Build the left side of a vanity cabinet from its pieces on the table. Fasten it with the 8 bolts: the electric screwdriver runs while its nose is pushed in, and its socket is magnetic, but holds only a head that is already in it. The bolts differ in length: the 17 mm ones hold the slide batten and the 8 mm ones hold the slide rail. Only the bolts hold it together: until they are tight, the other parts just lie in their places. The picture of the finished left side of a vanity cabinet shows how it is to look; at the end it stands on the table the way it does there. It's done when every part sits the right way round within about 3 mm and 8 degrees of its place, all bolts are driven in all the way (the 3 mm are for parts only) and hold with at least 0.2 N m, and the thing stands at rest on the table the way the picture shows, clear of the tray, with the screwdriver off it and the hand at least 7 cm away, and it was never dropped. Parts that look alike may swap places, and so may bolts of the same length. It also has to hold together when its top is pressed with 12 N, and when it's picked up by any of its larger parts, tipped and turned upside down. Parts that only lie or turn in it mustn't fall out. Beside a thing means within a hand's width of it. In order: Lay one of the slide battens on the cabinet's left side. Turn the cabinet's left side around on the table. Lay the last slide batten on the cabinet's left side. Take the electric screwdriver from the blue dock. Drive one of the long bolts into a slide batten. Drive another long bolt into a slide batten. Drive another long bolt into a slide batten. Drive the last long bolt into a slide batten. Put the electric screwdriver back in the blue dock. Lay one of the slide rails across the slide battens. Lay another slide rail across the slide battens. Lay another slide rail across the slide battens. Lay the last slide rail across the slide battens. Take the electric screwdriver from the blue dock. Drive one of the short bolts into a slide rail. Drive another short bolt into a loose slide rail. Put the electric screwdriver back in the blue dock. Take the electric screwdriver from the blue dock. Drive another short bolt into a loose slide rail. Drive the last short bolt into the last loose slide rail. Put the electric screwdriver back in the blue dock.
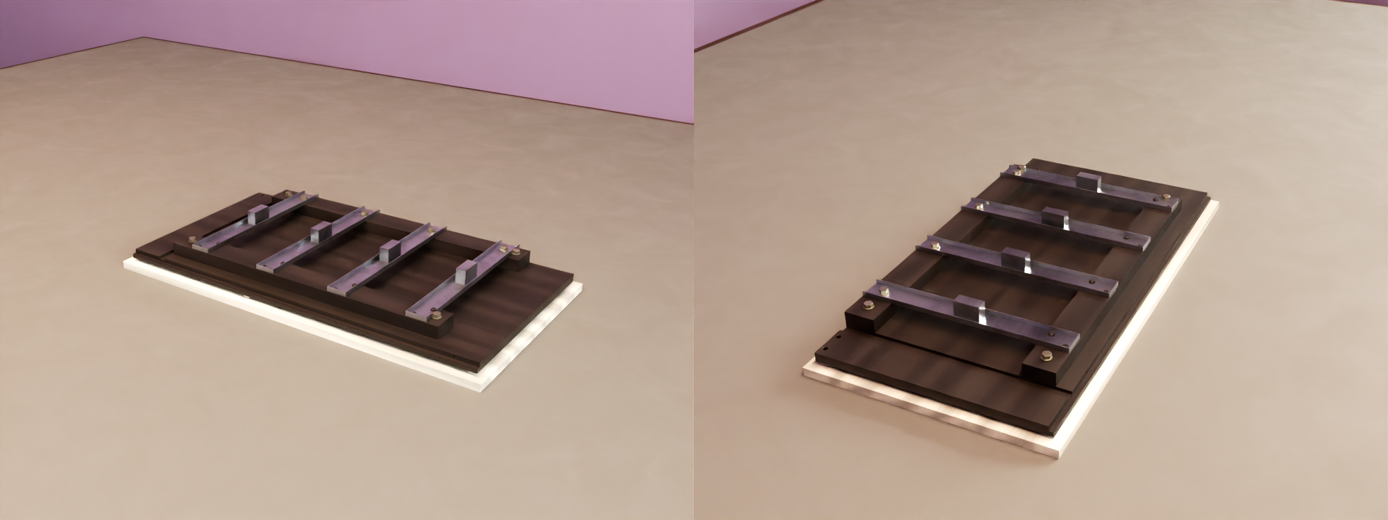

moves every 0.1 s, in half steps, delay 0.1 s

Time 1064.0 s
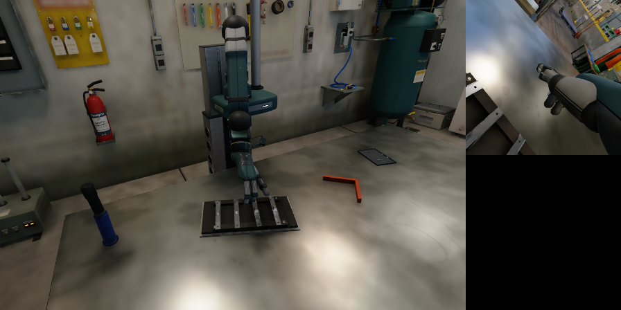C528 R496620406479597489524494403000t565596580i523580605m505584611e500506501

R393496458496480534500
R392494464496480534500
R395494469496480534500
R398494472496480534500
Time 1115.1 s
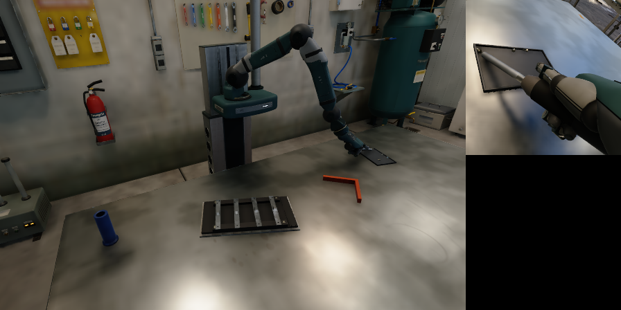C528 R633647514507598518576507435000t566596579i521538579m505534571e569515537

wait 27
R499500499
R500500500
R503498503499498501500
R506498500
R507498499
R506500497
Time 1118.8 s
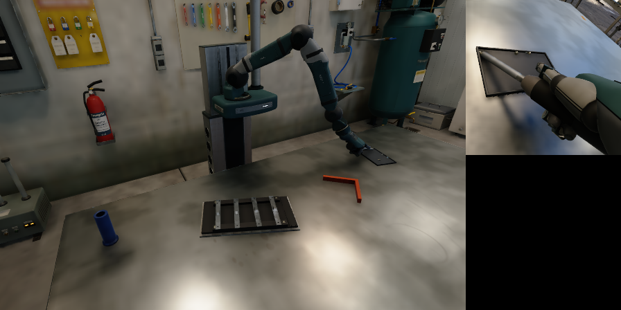C528 R635647515506598518577507436000t566596579i521538579m505534571e570516538

R503498500
R504498502
R504500502
R507500502
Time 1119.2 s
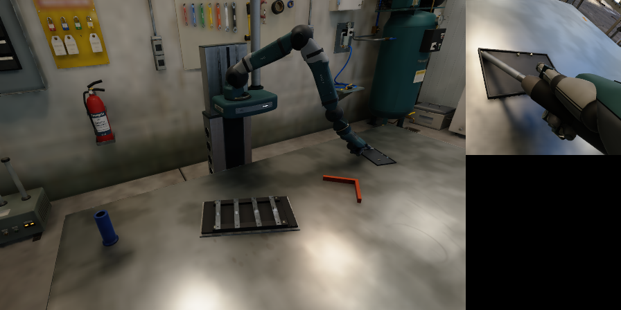C528 R637647515506598518577507437000t566596579i521538579m505534571e570517538

R507500502497498500500
R506500497493494496500
R506502495488490492500
R506502489482488489500
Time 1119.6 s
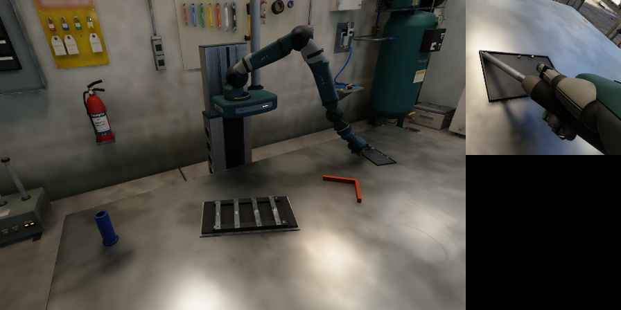C528 R638647515509599515579502439000t565596579i521538579m505533571e571517538

R506500489479486487500
R506500489478486485500
R506500489478486485500
R506500492478488485500
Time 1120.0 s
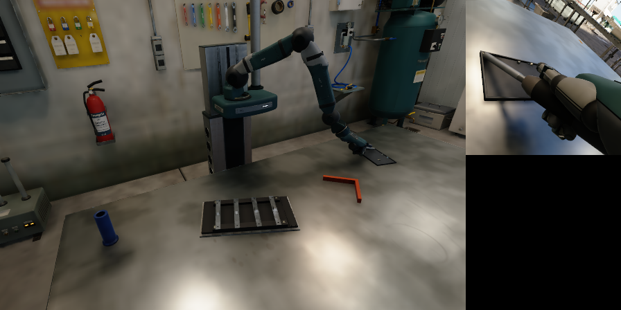C528 R640648512518598502584485448000t565596579i521538579m505534571e572520537

R506498495478488485500
R506498495478488485500
R506498495476490486500
R506496495475490485500
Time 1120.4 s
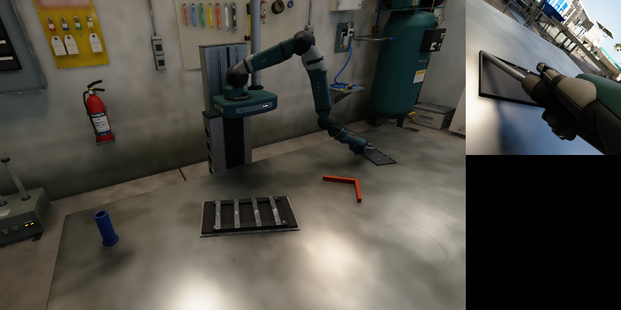C528 R641647510528595490585471457000t565596579i521538579m505533571e573523537

R506494497475490485500
R504494499476490486500
R504494499476492486500
R503496500475492485500
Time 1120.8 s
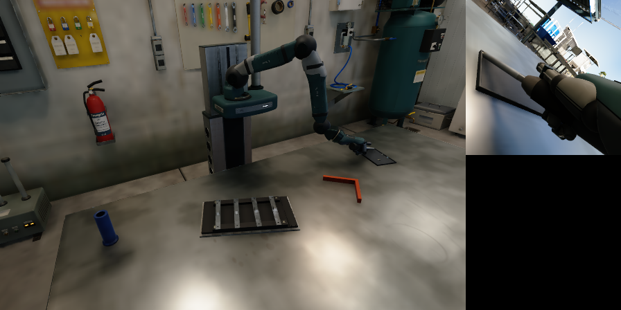C528 R643646508540588475583453471000t565596579i521538579m505533571e575527536

R501496501479494487500
R501498501488496492500
R501498501493498498500
hold
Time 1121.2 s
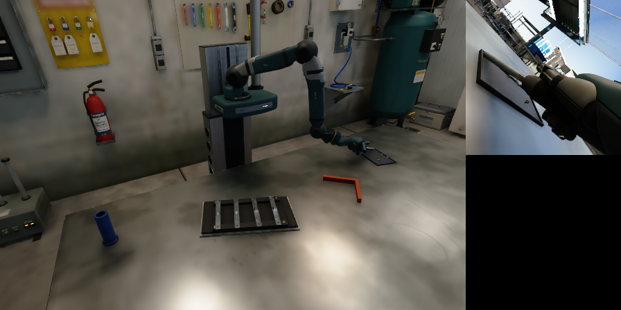C528 R643645507547582467581445478000t565596579i521538579m505533571e576531536

R497498503
R492498500
R489498497500502500500
R487498498
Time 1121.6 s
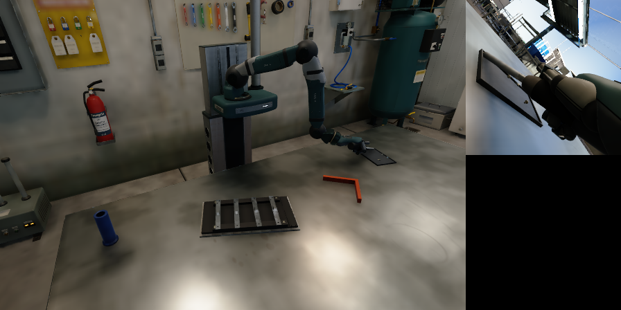C528 R642645507547582467581445478000t565596579i521538579m505533571e576530535

R489500500504502504500
R489502500517506512500
R490504501526508516500
R490504504529510519500
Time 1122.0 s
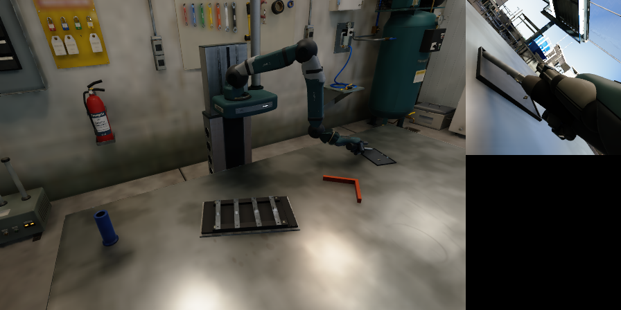C528 R640646507540588474583453470000t566596579i521538579m505533571e574527535

R488502505529512519500
R486502505529512519500
R484500507529514519500
R486500508529514519500
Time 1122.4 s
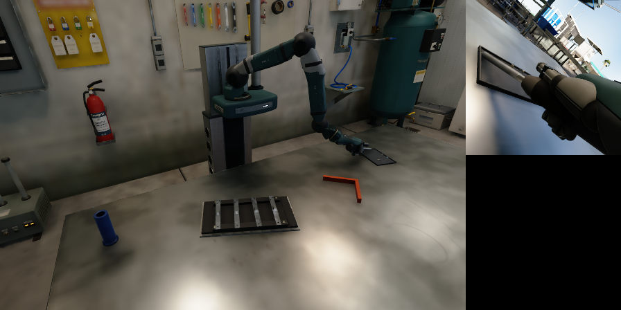C528 R636647509527596491584472454000t566596579i521538579m505533571e572521536

R490498507522512518500
R496496504511506509500
hold
hold
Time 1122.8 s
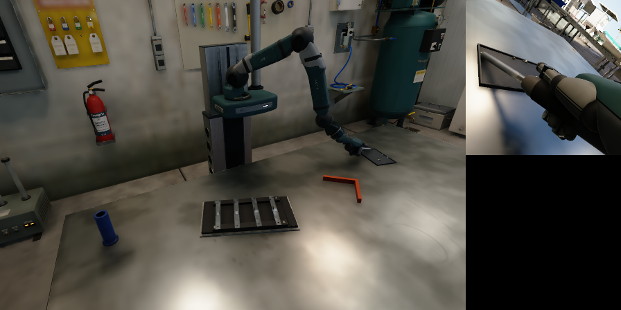C528 R635647510520598500583483447000t566596579i521538579m505533571e570518536

hold
hold
hold
hold
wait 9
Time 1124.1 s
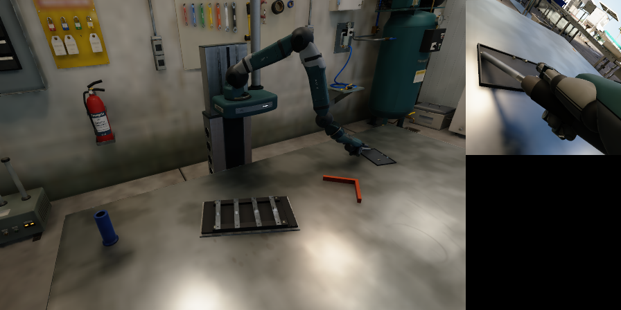C528 R635647510519598499583483448000t566596579i521538579m505533571e570518536

hold
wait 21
R500496500
R507482493491492503500
R518462484481480506500
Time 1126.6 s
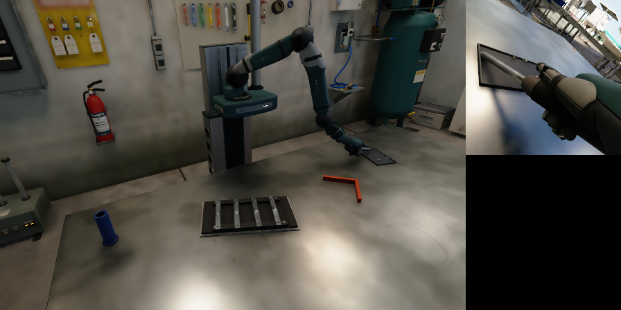C528 R635647510519598499584483448000t566596579i521538579m505533571e570518536

R531438477470470512500
R539424474461460514500
R547416480457456515500
R548418490456454517500
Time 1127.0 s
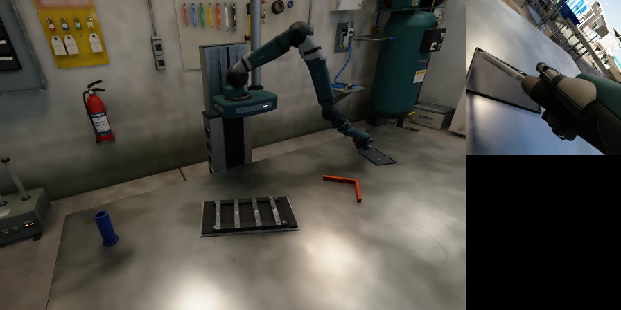C528 R642632504512596476596482478000t566596579i521538579m505533571e566510539

R547418489454454515500
R539420480456458514500
R511440457467474512500
R485464432480492508500
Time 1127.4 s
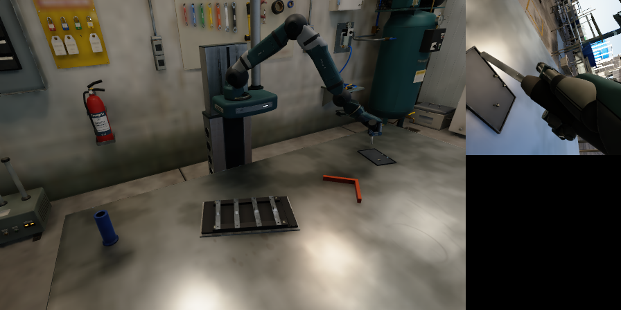C528 R650616498513586451599491510000t566596579i521538579m505533571e563504541

R468482418488504505500
R461484414490508504500
R452484413490508504500
R446484413490508504500
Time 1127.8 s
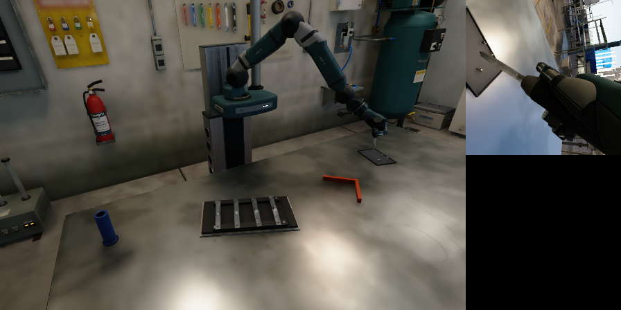C528 R641613480508582444600496507000t566596579i521538579m505533571e558503535

R441486416491508505500
R438486419491508505500
R438486421491508505500
R438486421491508505500
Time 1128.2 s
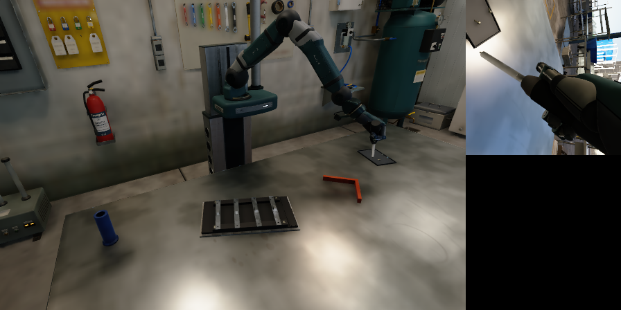C528 R629610463501578438600500501000t566596579i521538579m505533571e553502529

R435488424493510507500
R430490425493510507500
R428490428493508507500
R426488429493508507500
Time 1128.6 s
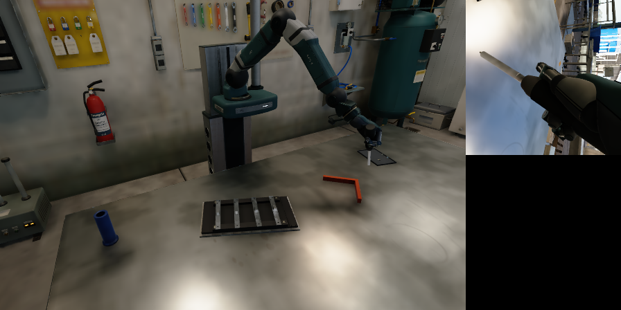C528 R615608447493574434600504495000t566596579i521538579m505533571e547501524

R425486434493508507500
R424484436493508507500
R424484439493508507500
R423486441493508507500
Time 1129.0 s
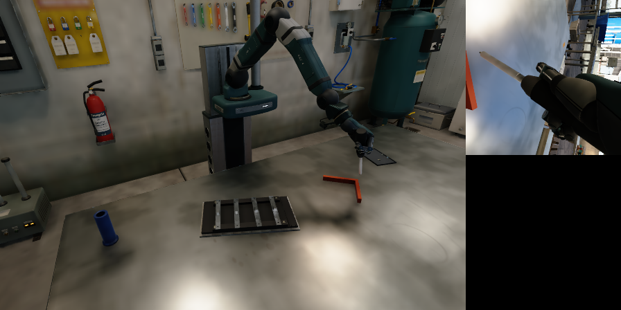C528 R601606435487571430599509490000t566596579i521538579m505533571e540500520

R418488445494508508500
R413488447493508510500
R411490452493508510500
R411490454494508508500
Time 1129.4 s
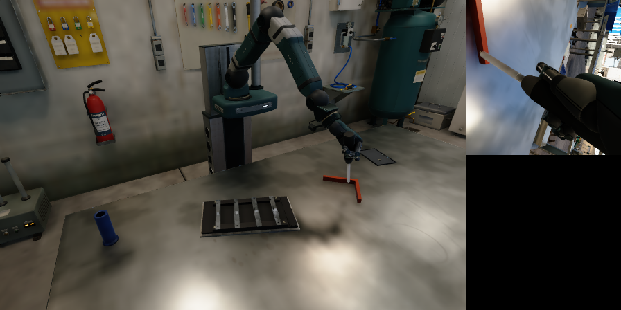C528 R584603424478566428598514483000t566596579i521538579m505533571e534499516

R410488453495508510500
R408486454495508510500
R407488458495508510500
R406490464495508510500
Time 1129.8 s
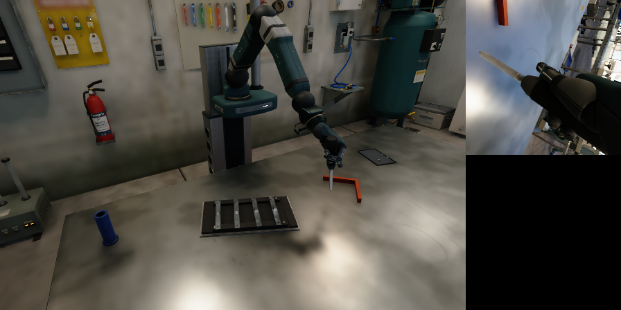C528 R562601414468560427595521476000t566596579i521537579m505533571e527498514

R405492468495508510500
R403490473495508510500
R405490477495508510500
R403492481497508511500
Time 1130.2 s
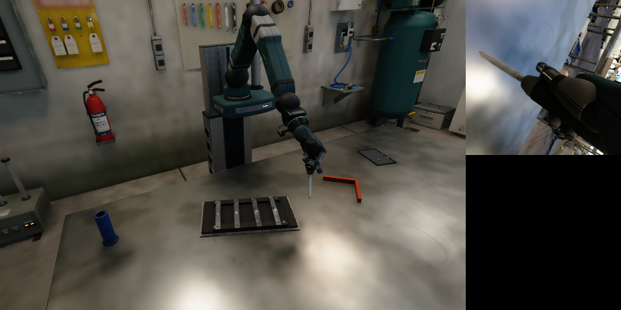C528 R545599409461555426592526471000t566596579i521537579m505533571e519497512

R403494484498508510500
R407496485498508510500
R434510491498506507500
R466526496
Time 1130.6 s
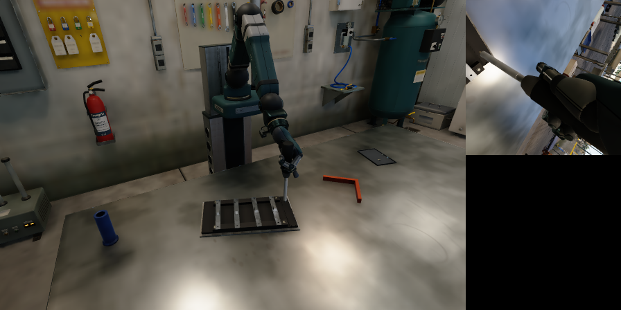C528 R526598405453550428588532465000t566596579i521537579m505533571e513496511

R489524500500502500500
R497512500
R499500501
hold
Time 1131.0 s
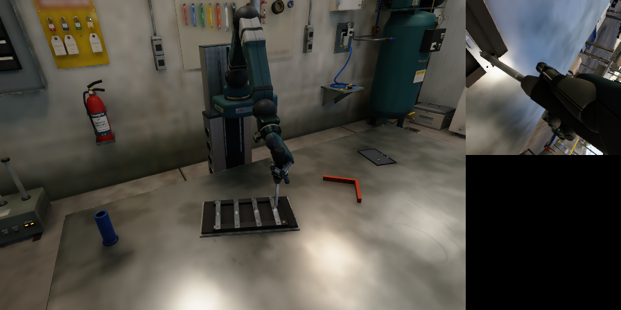C528 R523602405452550428587532464000t566596579i521537579m505533571e513498509

hold
hold
hold
hold
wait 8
